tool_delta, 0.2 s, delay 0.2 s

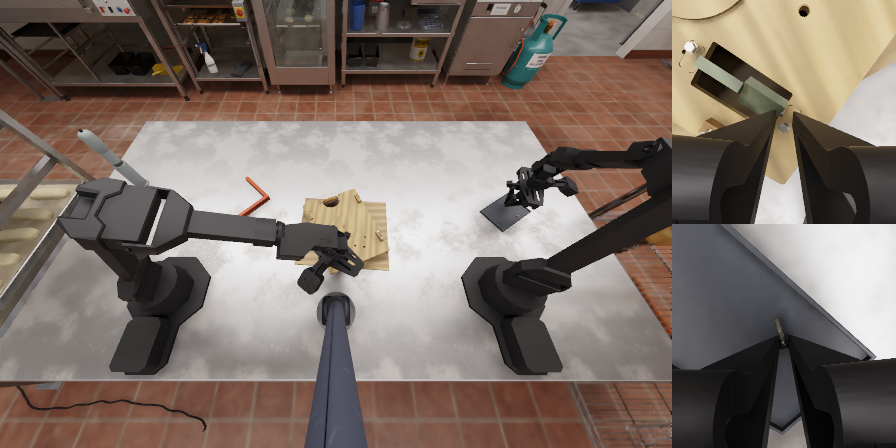R 598 637 449, 0 100 0, 26 0 97, 6. L 10 603 231, 12 98 16, 79 0 -61, 11. Head 0 60. Camera 1412, 0 87 50, 100 0 0

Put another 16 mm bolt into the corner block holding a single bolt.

R500501500499500501515 L500499493501499500500
